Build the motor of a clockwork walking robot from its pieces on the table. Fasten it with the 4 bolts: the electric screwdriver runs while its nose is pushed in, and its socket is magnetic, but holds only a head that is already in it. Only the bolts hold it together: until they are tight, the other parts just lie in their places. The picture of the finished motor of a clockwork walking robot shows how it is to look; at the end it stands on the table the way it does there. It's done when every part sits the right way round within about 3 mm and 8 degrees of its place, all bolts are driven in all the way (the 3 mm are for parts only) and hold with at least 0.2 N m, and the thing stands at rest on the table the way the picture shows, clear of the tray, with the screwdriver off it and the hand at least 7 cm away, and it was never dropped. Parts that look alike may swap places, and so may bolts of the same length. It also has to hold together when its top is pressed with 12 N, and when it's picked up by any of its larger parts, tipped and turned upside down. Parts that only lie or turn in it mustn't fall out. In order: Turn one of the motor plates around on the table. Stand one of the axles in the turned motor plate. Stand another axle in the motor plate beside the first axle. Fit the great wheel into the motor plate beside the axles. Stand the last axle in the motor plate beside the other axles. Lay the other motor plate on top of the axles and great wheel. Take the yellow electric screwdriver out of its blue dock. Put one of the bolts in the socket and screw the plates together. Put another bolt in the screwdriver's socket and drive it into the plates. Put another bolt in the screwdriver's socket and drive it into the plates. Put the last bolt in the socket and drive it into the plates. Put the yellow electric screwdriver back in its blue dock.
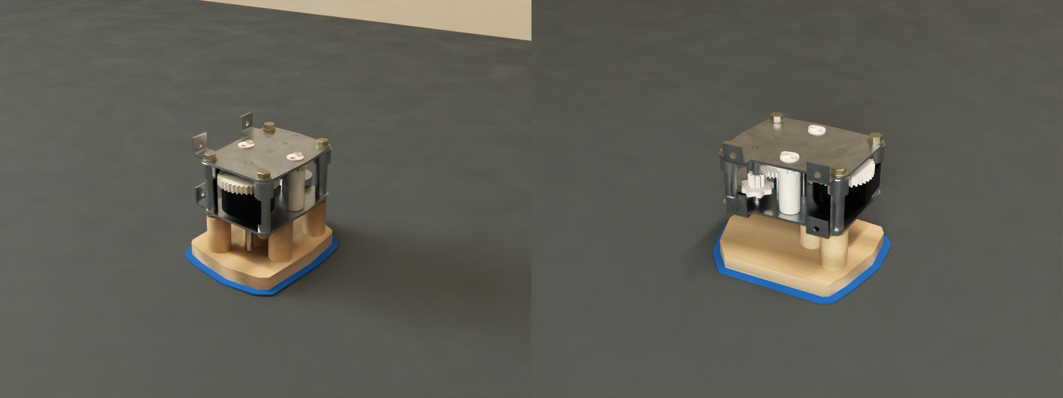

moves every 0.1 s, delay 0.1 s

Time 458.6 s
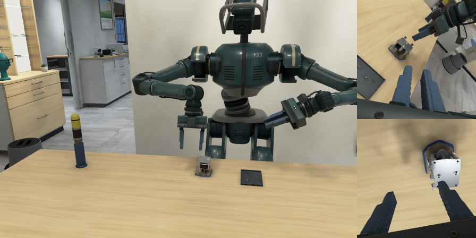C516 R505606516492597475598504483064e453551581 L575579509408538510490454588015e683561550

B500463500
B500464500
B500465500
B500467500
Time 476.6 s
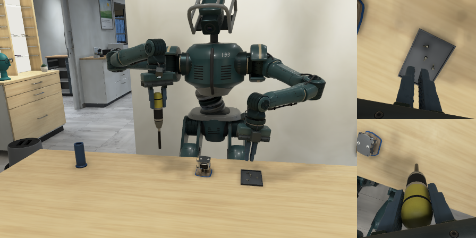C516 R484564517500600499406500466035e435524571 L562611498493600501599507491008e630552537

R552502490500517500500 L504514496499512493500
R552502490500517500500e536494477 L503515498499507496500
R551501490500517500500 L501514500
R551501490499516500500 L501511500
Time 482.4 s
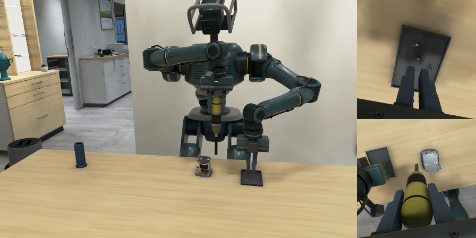C516 R533567506500600499402500520035e474522553 L563620497499600501598501478008e627555536

L500511501500502500500
L500511500
L501511500
L501510500
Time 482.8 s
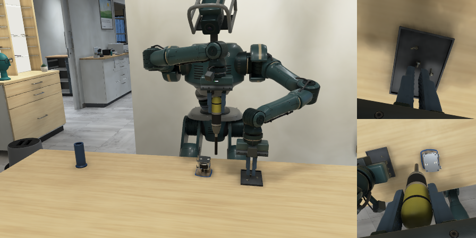C516 R533567506500600499402500520035e474522553 L563625497499600501597501477008e626557536

L500507500
L499504500
L499503500
hold
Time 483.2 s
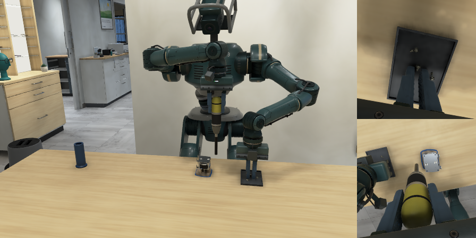C516 R533567507500600499402500520035e474522553 L563627497499600501597501477008e625558537

hold
L500501500500501500497
hold
L500501501500500500500
L500501501500500500497
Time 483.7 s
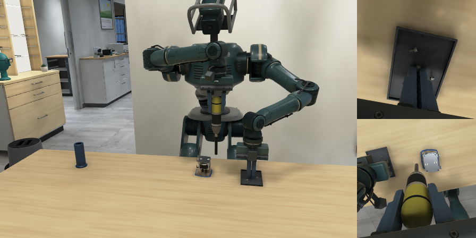C516 R533567506500600499402500520035e474522553 L563627497499600501597501476002e625558536

hold
hold
L500501500500500500505
hold
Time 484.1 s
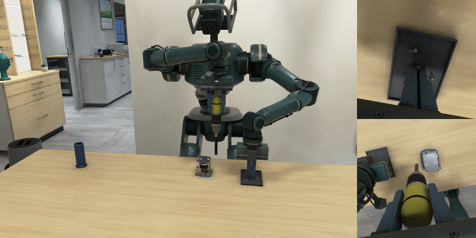C516 R533567506500600499402500520035e474522553 L563627497499600500597501476002e625558536

hold
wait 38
R501499500
R503500499 L500498500
R507500498 L500494500
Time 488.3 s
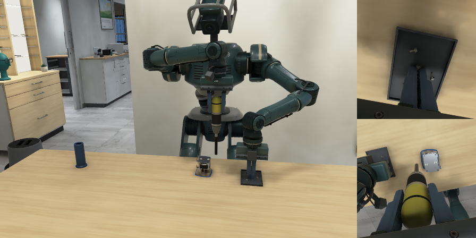C516 R533567506500600499402500520035e474522553 L563627497500600501597501476002e625558536

R512501497 L500488500500499501500
R515502496 L499484501501497502500
R514502497 L498483501502494505500
R509501498 L496484501504489508500
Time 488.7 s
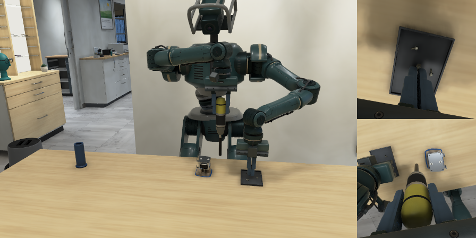C516 R537568505500600499402500519035e479522552 L563623497498600501597502478002e627556536

R504500499 L494484502506485512500
L493485503508483514500
L493485503510482515500
L493485502511482514500
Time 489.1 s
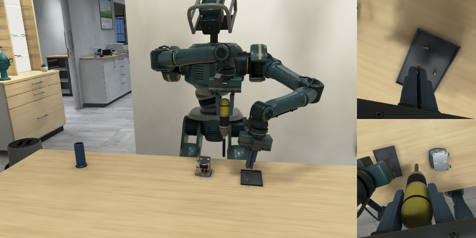C516 R540568504500600499402500520035e482522552 L561616498482598507598519498002e631556538

R500499500 L493485502511483513500
L493486502512483513500
L494488502514484513500
L493490502515484513500
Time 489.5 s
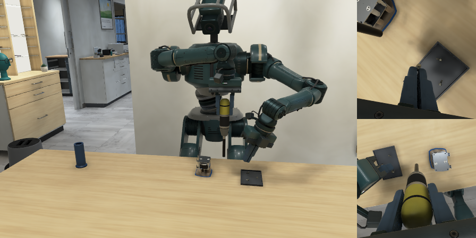C516 R540568504500600499402500520035e482522552 L557609498457589517588536532002e636558541

L493492502515484512500
L494493502516485512500
L495495502517486512500
L494496502517487511500
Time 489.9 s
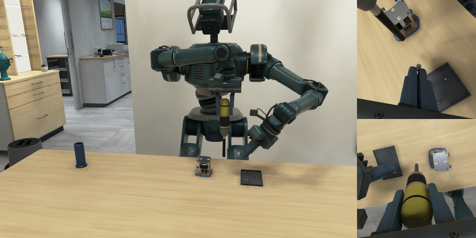C516 R540568504500600499402500520035e482522552 L555606499440576524573540556002e637561543

L494499502518488510500
L494501502518489510500
L495504502518490510500
L496506501518491510500
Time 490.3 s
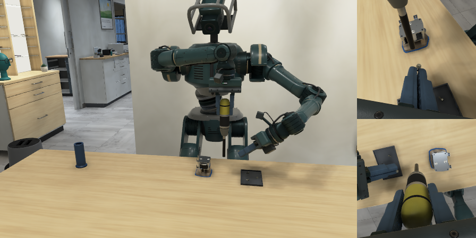C516 R540568504500600499402500520035e482522552 L553605499423556530553530580002e636567546

L496509501518493509500
L495512501517493508500
L494513502516494507500
L493513503514496506500
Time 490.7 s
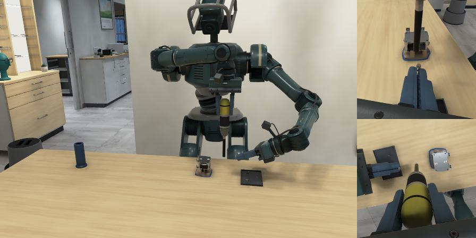C516 R540568504500600499402500520035e482522552 L551609499414540533542515590002e633572547

L489510504511497505500
L485507505508498503500
L482504507504499501500
L481502508
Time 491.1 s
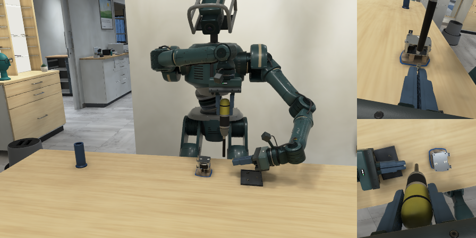C516 R540568504500600499402500520035e482522552 L546614501410527535536501593002e627578547

L484501507
L489500504
L495500502
L499499501
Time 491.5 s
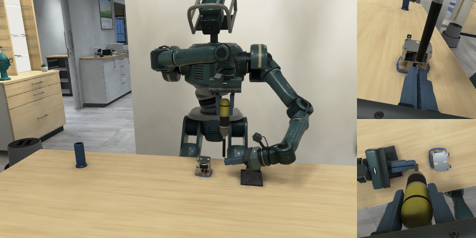C516 R540568504500600499402500520035e482522552 L540614503410527535536501593002e626578548

hold
hold
hold
hold
L500500500
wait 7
L500500500
hold
hold
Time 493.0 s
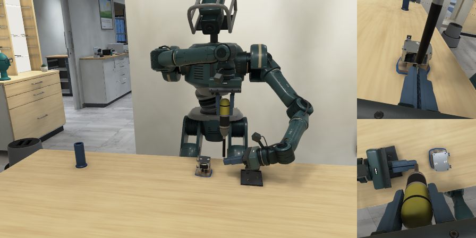C516 R540568504500600499402500520035e482522552 L540614504410527535536501593002e626578548

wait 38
R501501500
R501503501
R501504501
R500502500
R500501499
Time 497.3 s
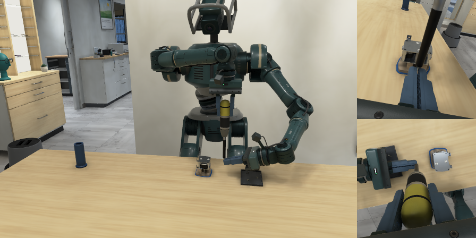C516 R540570505500600499402500520035e482523552 L540614504410527535536501593002e626578548

R500501499500497500500
R500501500500489500500
R500500500500483500500
R500500500499481500500
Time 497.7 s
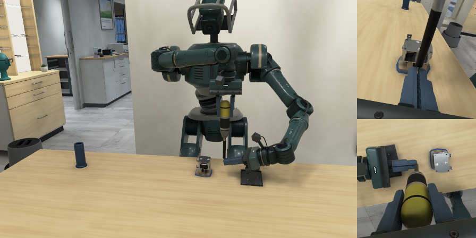C516 R540570504500600500401500513035e482523552 L540614504410528534536501593002e626578548

R500500501499481500500
R499500500500481500500
R499500500500480500500
R500500500500480501500
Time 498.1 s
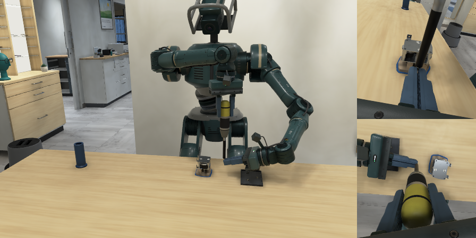C516 R540570505500600500401500484035e482523552 L540614504410527534536501593001e626578548

R500500500500481501500
R500500500500481500500
R500500500499481500500
R501500500499481500500
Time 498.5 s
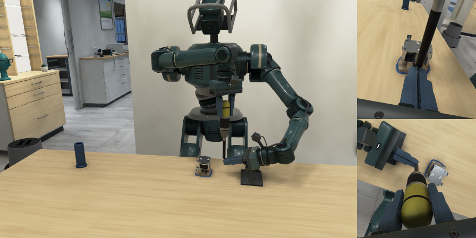C516 R540570505500600500410500457035e482524552 L540614504410527535536501593001e626578548

R501500500500481500500
R501500500500481500500
R500500500499480500500
R500500500499480500500
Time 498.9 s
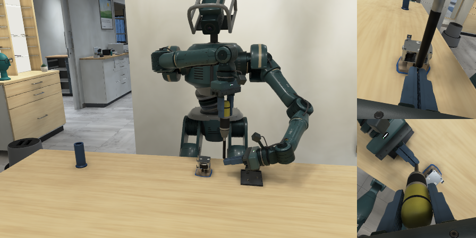C516 R540570505500600500428500430035e483524552 L540614504410527535536501593002e626578548

R500500500500484500500
R500500500500491500500
hold
hold
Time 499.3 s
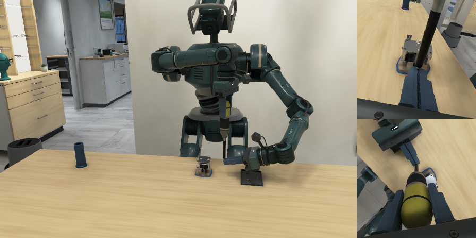C516 R540570505500600500443500418035e483524552 L540614504410527535536501593001e626578548

hold
hold
L500499500501500501500
hold
hold
